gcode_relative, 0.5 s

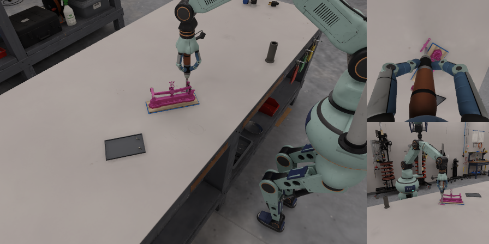R 564 162 143, -2 0 -100, -79 62 2, 22, tips 0 -26 146, 14 7 142, -14 7 142. Base. Camera -11 951 836, 42 -55 -73, -80 -60 -1

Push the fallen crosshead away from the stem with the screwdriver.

G91 G1 X3.7 Y-10.6 Z0.5 A0.0 B0.0 C0.0 S6.9
